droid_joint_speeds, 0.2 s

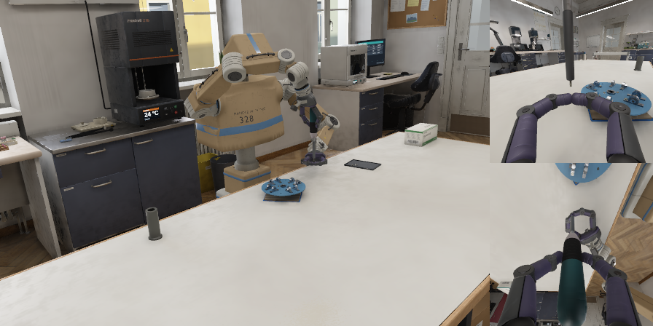R joints 131 -2 -114 64 -55 52 -7, 452 11 269, 0 37 -93, -100 0 0, 24, tips 0 -19 145, 0 21 146. L joints 40 35 -83 104 23 -5 133, 453 9 95, 62 -79 1, -79 -62 1, 0, tips 0 7 130, 0 -5 130. Torso joints 400. Base. Camera 1536 -1216 643, -75 59 -31, 63 77 -7

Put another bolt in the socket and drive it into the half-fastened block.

[0.00, 0.02, 0.01, 0.03, 0.00, -0.01, 0.01, 0.93, 0.000, 0.000, 0.000, 0.000, 0.000, 0.000, -0.01, 0.02, 0.00, 0.03, 0.01, -0.01, -0.01, 1.00, 0.000, 0.000, 0.000, 0.000, 0.000, 0.000, 0.000, 0.000, 0.000, 0.00]
